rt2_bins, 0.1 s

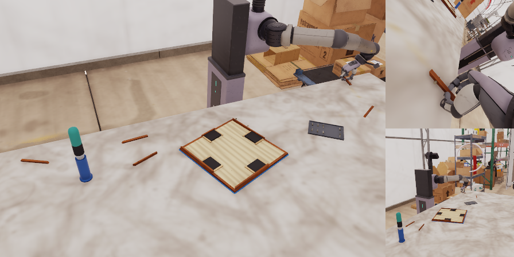R 480 -280 -1, -1 1 -100, -97 26 1, 0, tips 15 31 90, 15 48 91, 6 38 53, -8 36 47. Base. Camera -861 -1488 914, 28 74 -61, 94 -35 0

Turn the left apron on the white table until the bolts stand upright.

0 128 128 128 128 128 128 255 128 127 129 128 128 128 128 128 128 128 128 128 128 128 128
